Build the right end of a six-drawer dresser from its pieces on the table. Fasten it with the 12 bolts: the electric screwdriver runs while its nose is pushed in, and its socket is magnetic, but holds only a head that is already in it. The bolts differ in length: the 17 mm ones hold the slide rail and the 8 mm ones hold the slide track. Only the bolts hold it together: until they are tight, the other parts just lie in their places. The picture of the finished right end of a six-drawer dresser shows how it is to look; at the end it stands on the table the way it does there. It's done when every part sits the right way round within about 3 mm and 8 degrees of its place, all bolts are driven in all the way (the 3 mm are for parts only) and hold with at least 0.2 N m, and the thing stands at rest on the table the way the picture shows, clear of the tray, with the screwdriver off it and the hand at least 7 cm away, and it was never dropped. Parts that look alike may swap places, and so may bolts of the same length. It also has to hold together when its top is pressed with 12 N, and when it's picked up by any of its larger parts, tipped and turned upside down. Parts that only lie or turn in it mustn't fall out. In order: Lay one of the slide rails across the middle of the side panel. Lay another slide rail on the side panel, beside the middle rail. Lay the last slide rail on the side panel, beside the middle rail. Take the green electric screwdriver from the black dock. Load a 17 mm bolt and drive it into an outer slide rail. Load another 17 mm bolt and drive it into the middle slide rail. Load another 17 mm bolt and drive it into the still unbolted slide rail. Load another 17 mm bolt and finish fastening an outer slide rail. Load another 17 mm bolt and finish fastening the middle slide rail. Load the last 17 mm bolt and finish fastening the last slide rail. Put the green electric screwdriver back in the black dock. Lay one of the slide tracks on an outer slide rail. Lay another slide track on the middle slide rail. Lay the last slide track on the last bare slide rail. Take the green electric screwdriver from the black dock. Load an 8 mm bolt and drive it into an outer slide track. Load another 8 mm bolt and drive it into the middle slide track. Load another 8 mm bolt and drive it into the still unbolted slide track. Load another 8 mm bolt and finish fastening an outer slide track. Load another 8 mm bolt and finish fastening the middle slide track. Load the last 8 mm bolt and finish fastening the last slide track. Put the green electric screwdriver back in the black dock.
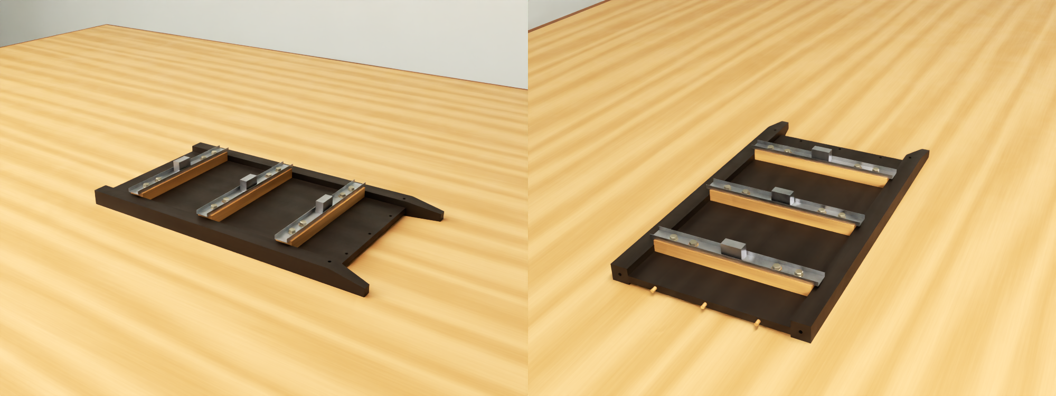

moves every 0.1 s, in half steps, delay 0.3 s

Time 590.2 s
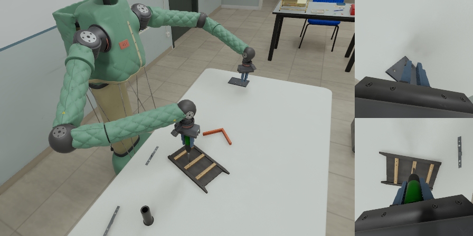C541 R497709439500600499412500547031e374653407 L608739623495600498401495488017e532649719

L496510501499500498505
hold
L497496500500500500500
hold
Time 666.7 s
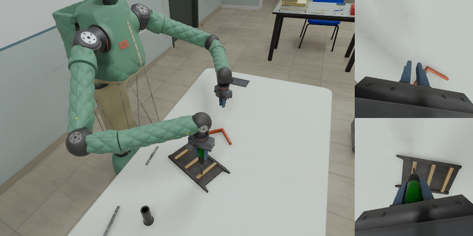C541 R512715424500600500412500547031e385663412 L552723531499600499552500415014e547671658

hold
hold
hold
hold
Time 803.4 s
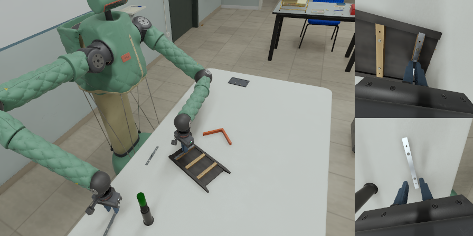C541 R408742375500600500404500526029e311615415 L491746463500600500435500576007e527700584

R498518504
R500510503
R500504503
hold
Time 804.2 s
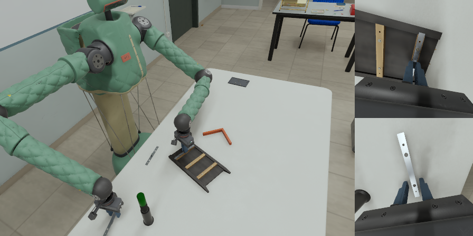C541 R408752375501600501404501526029e311622414 L491746463501600500435500576007e527700584

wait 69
R498496501500500500471 L498500501500500500514
hold
hold
hold
hold
hold
R498494504 L500494503
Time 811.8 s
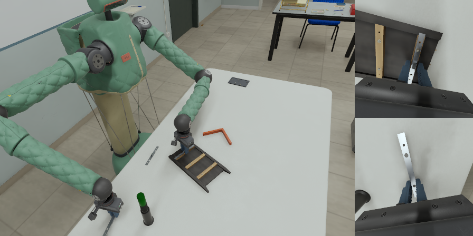C541 R408752375501600501404500526012e311622414 L491747463500600501435500576021e527700584

R500482503 L500482503
R500466503 L500466503
R499448506 L500448503497502500500
R500436510500502500500 L503434508496504501515
R507432517503510500500 L511430529486514501500
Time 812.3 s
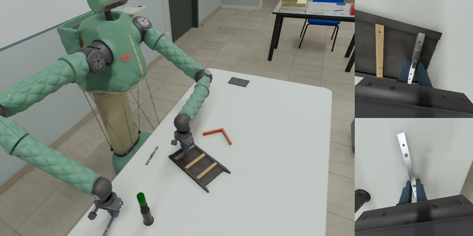C541 R408751375501600501404500526012e311621415 L491746463500600501435500576021e527700584

R517440530508520501500 L522438553473528500500
R538454554516538501500 L533448572462538499500
R557464577523552501500 L535452578456544498500
R567472590528560504500 L536458583454546492500
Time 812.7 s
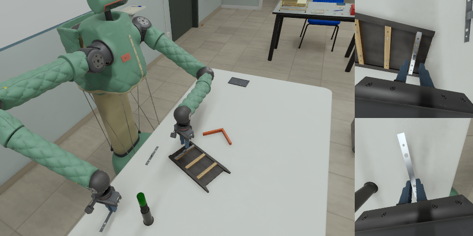C541 R409739377501600501404500529012e310612416 L492734465500600496439503579035e531696587

R572472594529564509500 L537456584452546488500
R568474592528564511500 L532456583452542486500
R566476593530564513500 L531454586450542482500
R562476594530562517500 L533452588449540478500
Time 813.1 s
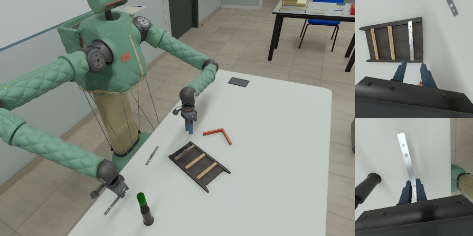C541 R419732391502599516420492559012e310616415 L500724481498594466465531589036e542696616

R560476595530560520500 L537454587449536475500
R563474592529560523500 L539450586450534472500
R566474586532558526500 L537448584450530470500
R567474587531558529500 L538442589448528466500
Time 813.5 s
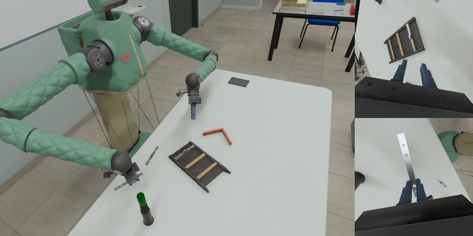C541 R433727410504594534456471585012e313632413 L507715498494577437497563577036e545696651

R567474590531556532500 L538442591448524464500
R566470593531554535500 L536442593447520462500
R566466596533552538500 L536444593446518460500
R563466592531550539500 L537446584449514461500
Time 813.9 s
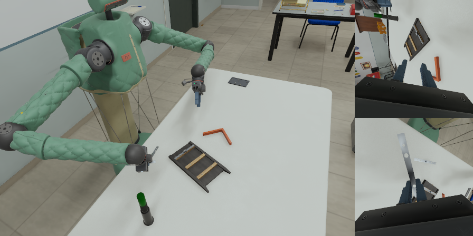C541 R447722428505585552501448585012e320652412 L514704516492552415528583548036e541690686

R565470591533548541500 L537448577451508461500
R569470593533546545500 L528458554459504468500
R569468593533544548500 L515470524469504478500
R565466591531540549500 L504484485484502489500
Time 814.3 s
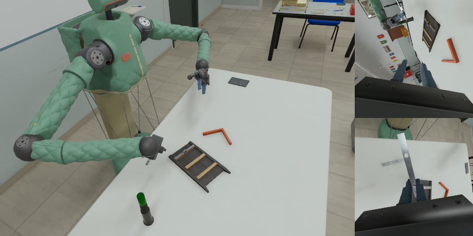C541 R460716447507574567545438564012e330670412 L522692534490520403556582512036e534675713

R565466594534538549500 L499492461494500495500
R563468595534536552500 L493496458
R563468595532534553500e578548512 L493496468
R562468594533530555500 L495496484
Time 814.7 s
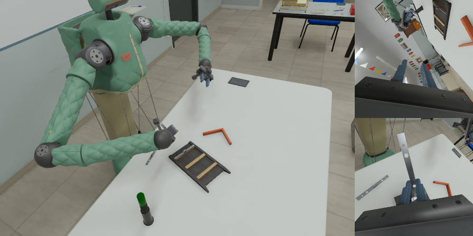C541 R475710466507559580580449530012e345684413 L526686540490500400570571493036e532669719

R564470594534528557500
R563472592534524559500
R563472588533522558500
R561474586534518559500
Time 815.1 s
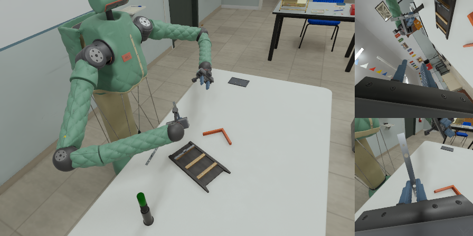C541 R488704486508542591598480501012e360693416 L526686533490499400570571492036e533678713

R561472586532516561500
R561470586532512561500
R562466584532508561500
R554474570528506551500e573522528
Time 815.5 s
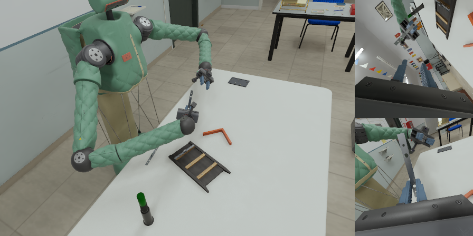C541 R502698505508522597596525486012e376702420 L526686533490499400570571493036e533678713

R540482550520504537500
R518490524510502517500
hold
hold
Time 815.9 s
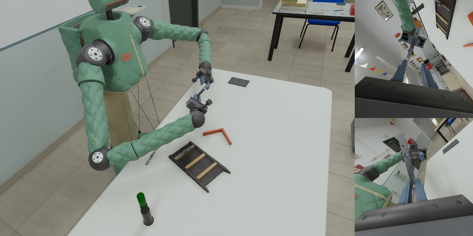C541 R514692522508504600576565491012e391708426 L526686533490499400570571492036e533678713

hold
R499498498500500500500
hold
hold
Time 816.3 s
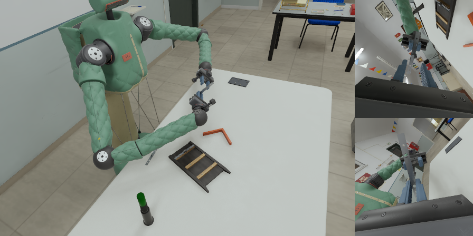C541 R517691525509500600570571494012e394709427 L526686533490499400570571492036e533678713

hold
hold
hold
hold
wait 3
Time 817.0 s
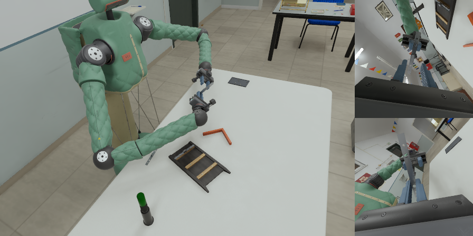C541 R517691525509500600570571494012e394709427 L526686533490499400570571492036e533678713

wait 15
L495496496
L492496489
L489496478503500500500
R497498500 L487496470506500501500
L487494465504498499500
L489496468
L492498476
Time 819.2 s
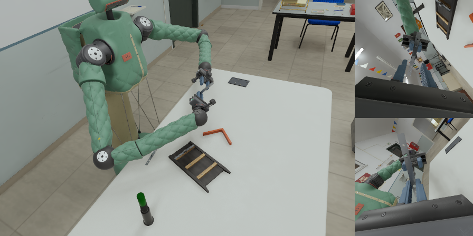C541 R517691525509500600570571494012e394709427 L525685531490500400570571493036e533681711

L495496484500500500500
L494498489
hold
L497498500500500500464
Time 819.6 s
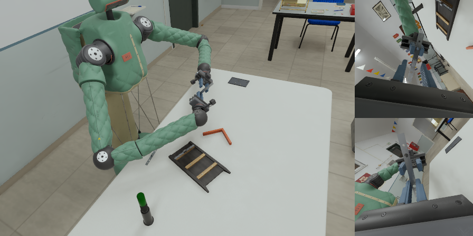C541 R517691524509500600570571494012e394709427 L524685524491502400570571495036e533689705

hold
hold
hold
hold
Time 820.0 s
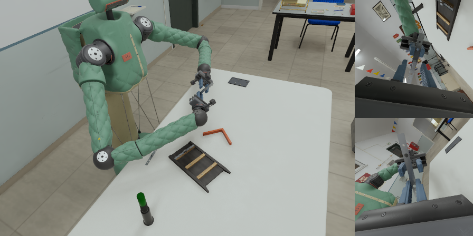C541 R517691524509500600570571494012e394709427 L523685523491502400570571495036e533690703

hold
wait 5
Le528452494
hold
hold
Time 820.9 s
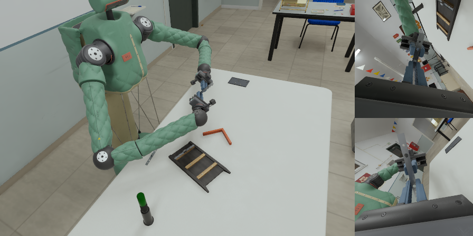C541 R517691524509500600570571494012e394709427 L523685523491502400570571495007e533690703

hold
hold
hold
hold
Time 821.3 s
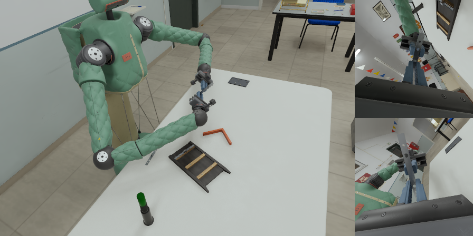C541 R517691524509500600570571494012e394709427 L523685523491502400570571495007e536684703

hold
hold
hold
hold
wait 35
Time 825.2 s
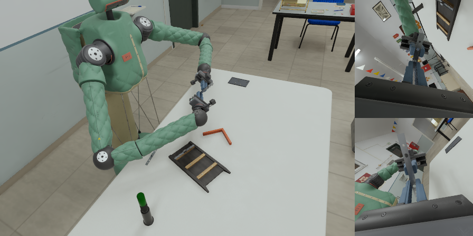C541 R517691524509500600570571494012e394709427 L523685523491502400570571495007e536684703

R498496501500500500524
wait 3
R497498500
hold
R497498492
R495498476
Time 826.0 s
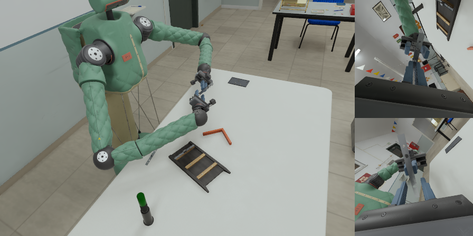C541 R517691525509500600570571494036e394709427 L523685523491502400570571495007e536684703

R492498456 L494502492505500504500
R490500436 L491512474516498511500
R480504423494500499488 L486524451527496523500
R467514425485500496500 L480538430539494533500e557466406
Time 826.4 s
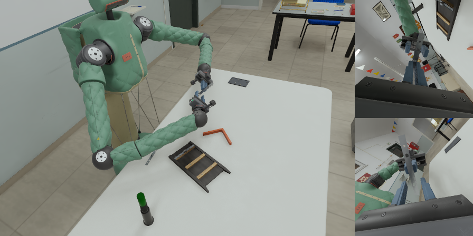C541 R517691521509500600570571494036e393708427 L523685523491502400570571495007e536684703

R448526434470500493500 L477546415550490540500
R431542447454498492500 L476548411554486542500
R419550455444496489500 L476548413554482540500e543486359
R412554455442494488500 L479550418553478538500
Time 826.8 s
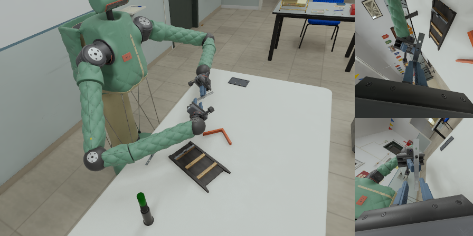C541 R512694506509507599571569488024e386704422 L521692511491522403555582514007e543680692

R411554454440492490500 L480550423551474535500
R412552451440490492500 L479550424552470534500
R410550455440488492500 L481546420550466530500
R410550455442488493500 L481548420549462529500
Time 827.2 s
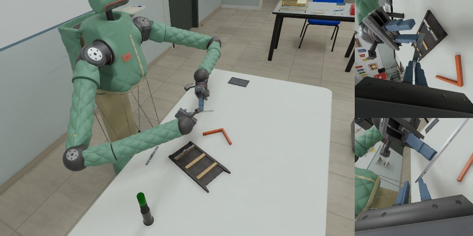C541 R495705496509543590577555466024e371689413 L516703493492555417526582551007e552678664

R408546449441486494500 L481546420551462525500
R409544448442486496500 L480542423550460520500
R410540445442484498500 L478540427547458517500
R407540445443484500500 L479540428548456514500
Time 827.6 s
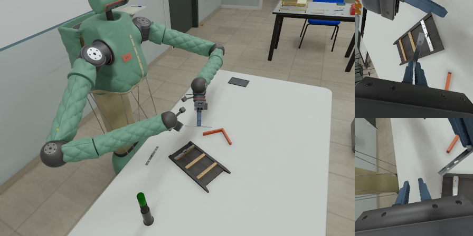C541 R477717485506576565583532454024e355674408 L512714476494580440493560580007e553678633

R411540447444484502500 L482538431547454510500e448482345
R413542453447484502500 L482536429546454506500
R427544462454486502500 L486538433540458500500
R454550474470490503500 L489544451532468499500
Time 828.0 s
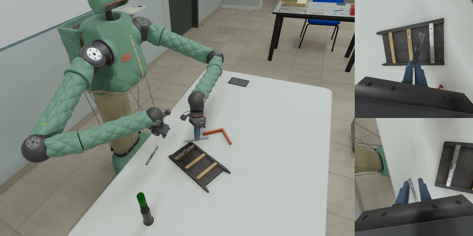C541 R457726473503596529588512454024e342663407 L508724460497596471461526588007e547675601

R477548485482496503500 L493548468522478499500
R494538495493498500500 L499548486
R497524500 L499542496502496499500
L500532503
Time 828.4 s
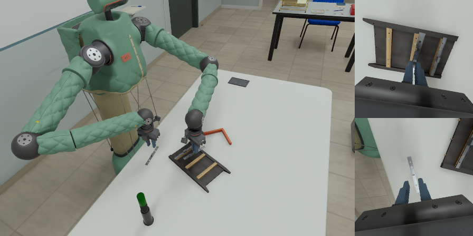C541 R445736465500600502592501461024e334659408 L505733447500600498438502578007e535673574

L497520502
R497498502
hold
R500498503
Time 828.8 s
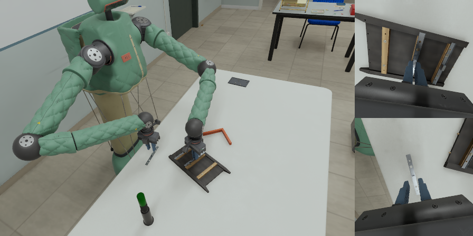C541 R444741464500600500592500461024e334661409 L505742446500600500435500576007e530677570

hold
hold
hold
hold
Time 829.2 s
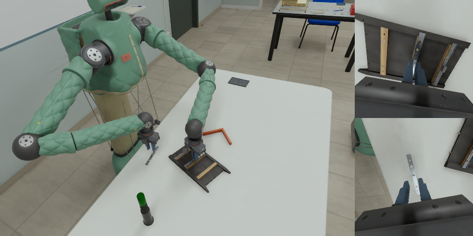C541 R444741464500600500592500461024e334660409 L505743445500600500435500576007e530677570

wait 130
L501500504502500499500
L502506509504500495500
L502510509504502495500
L499512506
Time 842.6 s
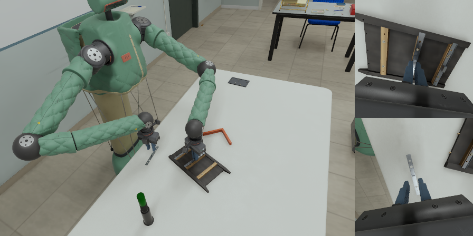C541 R444741464500600500592500461024e334661409 L505743446500600500435500576007e530677570

L500510503
L500510503
L501508504
L499506506
